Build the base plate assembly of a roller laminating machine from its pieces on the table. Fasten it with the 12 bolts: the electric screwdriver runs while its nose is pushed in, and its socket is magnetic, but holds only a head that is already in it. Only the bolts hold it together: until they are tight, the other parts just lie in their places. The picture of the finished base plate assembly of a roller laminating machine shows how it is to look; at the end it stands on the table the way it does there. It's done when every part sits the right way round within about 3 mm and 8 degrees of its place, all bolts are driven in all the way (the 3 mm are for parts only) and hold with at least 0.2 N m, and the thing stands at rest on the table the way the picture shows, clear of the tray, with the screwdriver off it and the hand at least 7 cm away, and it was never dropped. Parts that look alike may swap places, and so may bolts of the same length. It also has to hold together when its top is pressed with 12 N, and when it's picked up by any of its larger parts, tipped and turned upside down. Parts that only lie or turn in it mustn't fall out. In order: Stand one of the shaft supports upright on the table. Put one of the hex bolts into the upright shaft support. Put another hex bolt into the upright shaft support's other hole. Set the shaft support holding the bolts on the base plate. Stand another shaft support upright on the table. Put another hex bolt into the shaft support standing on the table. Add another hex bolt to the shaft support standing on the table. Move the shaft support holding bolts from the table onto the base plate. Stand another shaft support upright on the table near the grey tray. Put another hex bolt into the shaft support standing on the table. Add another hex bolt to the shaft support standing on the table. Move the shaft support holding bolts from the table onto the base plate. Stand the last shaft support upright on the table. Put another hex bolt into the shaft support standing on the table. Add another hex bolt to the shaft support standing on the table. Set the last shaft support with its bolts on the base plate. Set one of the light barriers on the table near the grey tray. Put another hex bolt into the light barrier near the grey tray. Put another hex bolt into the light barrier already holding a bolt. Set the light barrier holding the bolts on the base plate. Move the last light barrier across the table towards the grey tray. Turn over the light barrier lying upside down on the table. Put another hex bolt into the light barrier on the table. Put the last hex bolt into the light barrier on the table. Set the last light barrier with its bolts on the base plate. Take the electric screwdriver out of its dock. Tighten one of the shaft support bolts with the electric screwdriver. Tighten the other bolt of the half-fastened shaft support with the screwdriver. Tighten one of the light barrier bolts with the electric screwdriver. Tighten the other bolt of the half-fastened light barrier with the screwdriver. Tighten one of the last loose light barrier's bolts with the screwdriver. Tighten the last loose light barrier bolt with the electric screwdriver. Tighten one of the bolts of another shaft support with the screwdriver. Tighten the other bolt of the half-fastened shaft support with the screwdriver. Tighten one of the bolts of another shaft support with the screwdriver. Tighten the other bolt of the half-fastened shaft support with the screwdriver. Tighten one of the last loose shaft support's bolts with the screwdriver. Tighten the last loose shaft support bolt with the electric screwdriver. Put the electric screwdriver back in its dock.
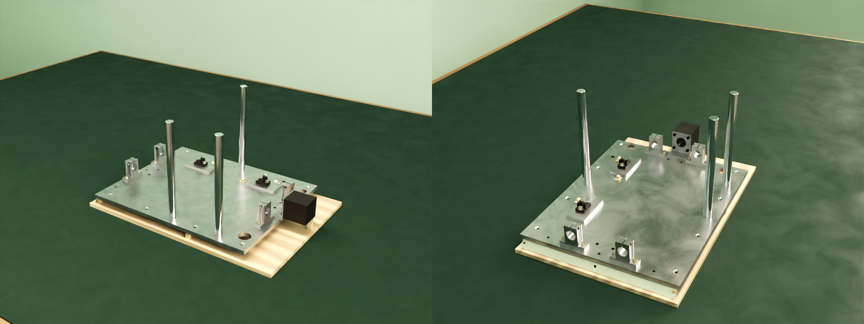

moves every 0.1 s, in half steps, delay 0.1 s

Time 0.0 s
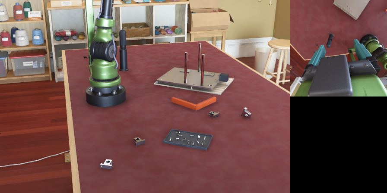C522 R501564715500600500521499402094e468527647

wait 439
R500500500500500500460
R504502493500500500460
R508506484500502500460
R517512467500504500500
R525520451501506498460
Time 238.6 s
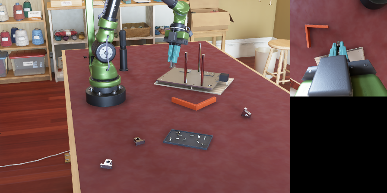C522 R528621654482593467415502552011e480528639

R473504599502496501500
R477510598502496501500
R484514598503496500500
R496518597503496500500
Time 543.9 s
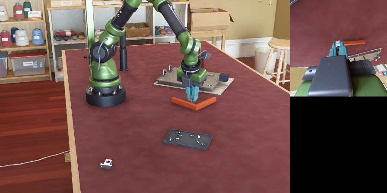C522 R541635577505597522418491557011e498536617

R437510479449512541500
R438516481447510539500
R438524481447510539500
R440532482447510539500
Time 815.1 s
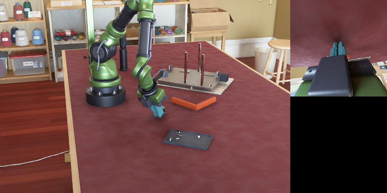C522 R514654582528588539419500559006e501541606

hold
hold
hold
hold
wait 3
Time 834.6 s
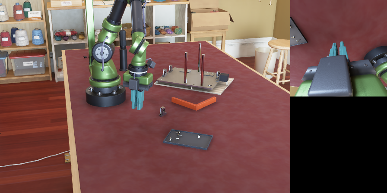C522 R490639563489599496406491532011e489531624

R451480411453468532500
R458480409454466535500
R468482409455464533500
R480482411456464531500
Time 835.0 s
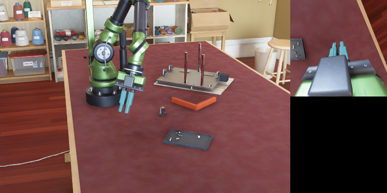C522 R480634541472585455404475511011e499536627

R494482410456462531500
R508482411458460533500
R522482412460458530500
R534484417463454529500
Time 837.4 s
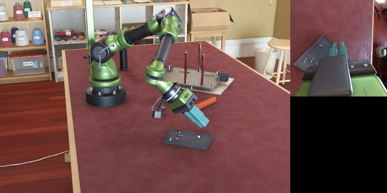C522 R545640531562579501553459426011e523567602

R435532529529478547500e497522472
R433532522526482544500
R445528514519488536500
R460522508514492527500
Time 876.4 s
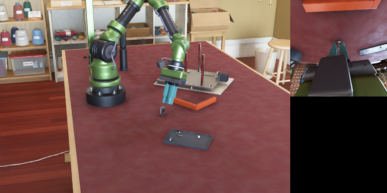C522 R523646595484596479580500440026e500544660

R508496509544500469500
R508498509546500465500
R508496509547500464500
R508494509549500462500
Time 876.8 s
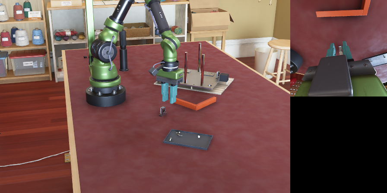C522 R524646596505599509580501440026e493533638

R508492509547500464500
R508492509542500467500
R506494505536500472500
R506498502526500477500
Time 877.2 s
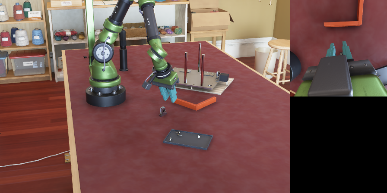C522 R526644598528588539580500440026e494533623

R503500503517500485500
R500502503509500495500
R500504500504500498500
hold
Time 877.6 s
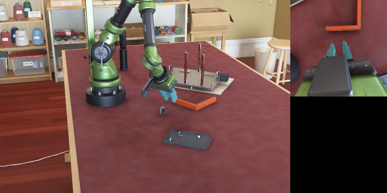C522 R526645599534582546580500440026e497536618

hold
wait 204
R498500499500498500505
R497504497497492500500
R495508496494484501500
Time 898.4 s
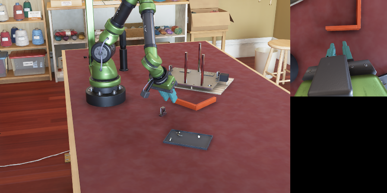C522 R526645598532583546583499444026e497536618

R492510494492472501500
R488512490490460500500
R484512487487450500500
R483512486486444499500
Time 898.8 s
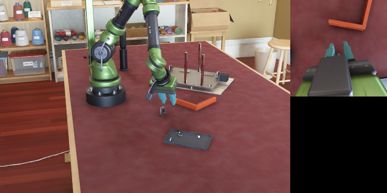C522 R523647596520586547594496467031e501538617

R485508483484440497500
R485504483483440499500
R487498481481440498500
R488496483483442496500
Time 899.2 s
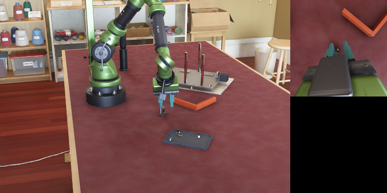C522 R520648592501591541599493512031e504540620

R490492484483442496500
R493488484481442495500
R493484484481440495500
R493480487481444495500
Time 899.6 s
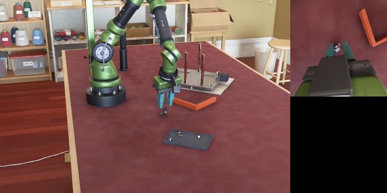C522 R518645588489596524581495558031e501537625

R494480488483452496500
R498482490484460497500
R498486493488472498500
R499490494494482498500
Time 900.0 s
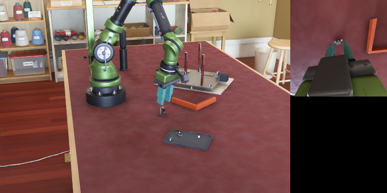C522 R518641586486598511563500578031e495534629

R500494497
R500498500
hold
hold
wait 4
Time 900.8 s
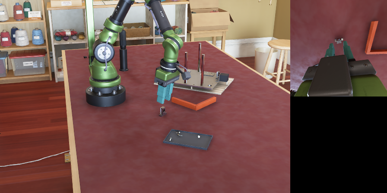C522 R518641586487599511562500579031e495533630

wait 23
R499506502502500504500
R497514503505500509500
R496524505511498514500
R495532506515498517500
R495532503511498514500
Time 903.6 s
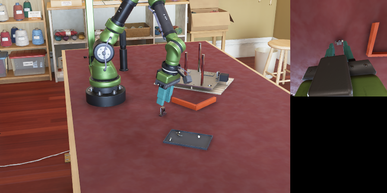C522 R517645587479596516561500579031e503538628

R495526503506500508500
R495518503503500503500
R496512505502500501500
R497508503
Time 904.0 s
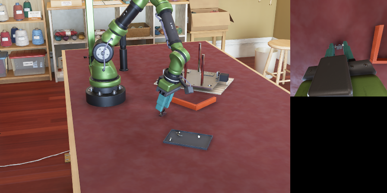C522 R516650588473594521561500579031e507542626

hold
hold
R500500500500500500478
hold
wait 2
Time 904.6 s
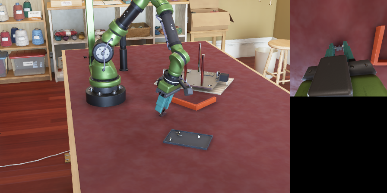C522 R516651588473594521561500579026e508542626

hold
hold
hold
hold
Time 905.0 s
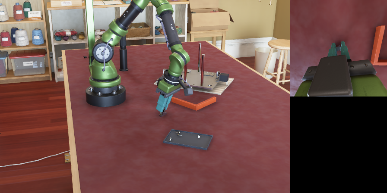C522 R516651588473594521561500579018e508542626

hold
hold
hold
hold
hold
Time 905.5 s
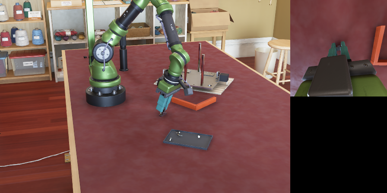C522 R516651588473594521561500579018e508542626

hold
hold
hold
hold
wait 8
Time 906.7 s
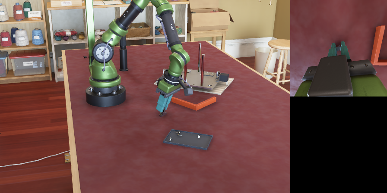C522 R516651588473594521561500579018e508542626

hold
hold
hold
hold
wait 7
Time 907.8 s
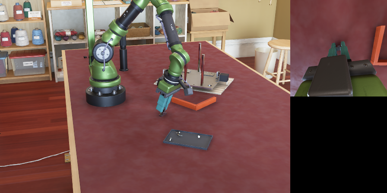C522 R516651588473594521561500579018e508542626

hold
hold
hold
hold
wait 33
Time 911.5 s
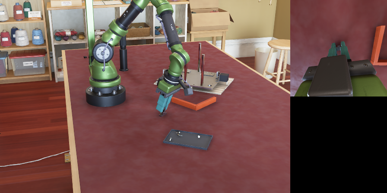C522 R516651588473594521561500579018e508542626

hold
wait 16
R500496500
R500492500
R500486500
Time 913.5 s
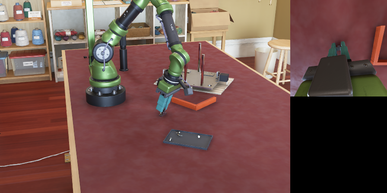C522 R516650588473594521561500579018e507541626

R502478501
R507468501
R513460503
R525456505499498502500
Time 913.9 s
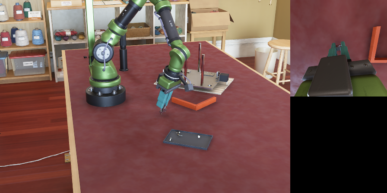C522 R517643588473594521561500579018e503539628

R540456512497498500500
R556460520497498500500
R571462527497498500500
R581466537497496500500
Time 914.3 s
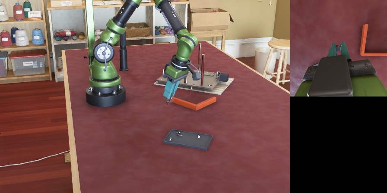C522 R526635591472594518560502580018e502538631

R584472545496496499500
R584478553496496499500
R580484557498496499500
R575488563500494500500
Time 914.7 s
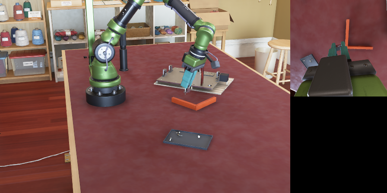C522 R544630601472595514557504582018e506541636

R571492568500494500500
R567494573
R565494579501496498500
R561498586501494498500
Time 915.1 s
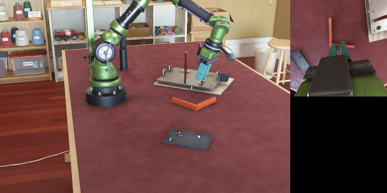C522 R559628616472595513554505584018e511546641

R555502591501494498500
R548504593503494500500
R540508590503494500500
R535514590504494501500
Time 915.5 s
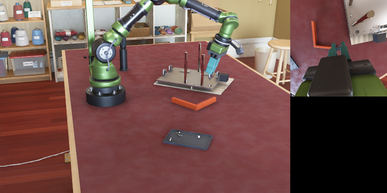C522 R571628638471595513550504587018e515552646

R528520592504496501500
R522524587504496501500
R516528578503496500500
R512528561503496500500
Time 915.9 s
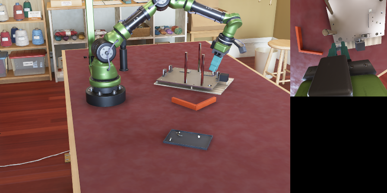C522 R576633654470594514547502588018e519558651

R509526543
R504520524
R501514508
R502508501
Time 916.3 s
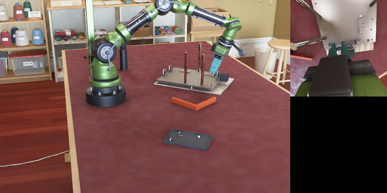C522 R577638662470594515546501589018e520562654

R501504498
hold
hold
hold
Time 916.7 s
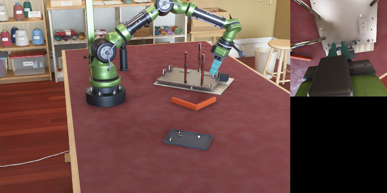C522 R578638662470594515546501589018e520562654

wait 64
R500504500502500501500
R499508502
R500514500
R500516500
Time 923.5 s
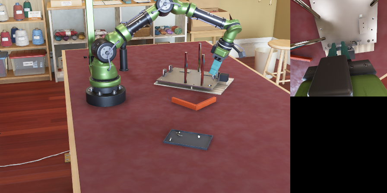C522 R578641662469594515546500589018e521563654

R500514500
R500510500
R498510499
R498510499
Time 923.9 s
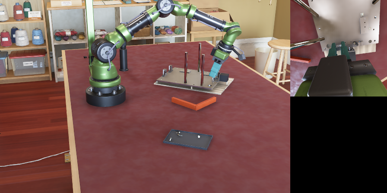C522 R577643662469594515546501589018e521564654

R500510500
R500510500
R500508500
R500506500
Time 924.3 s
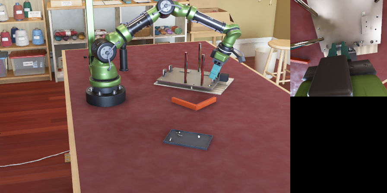C522 R577645662469594515546501589018e522564655

hold
hold
hold
hold
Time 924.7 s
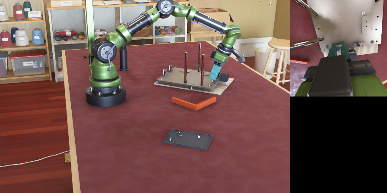C522 R577645662469594515546500589018e522565655

hold
hold
hold
hold
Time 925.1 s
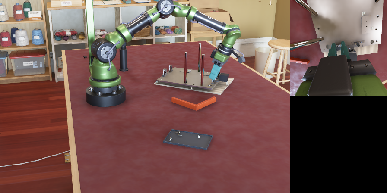C522 R577645662469594515546500589018e522565655

hold
hold
hold
hold
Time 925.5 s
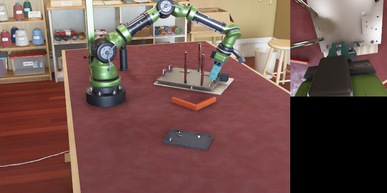C522 R577645662469594515546500589018e522565655

hold
hold
hold
hold
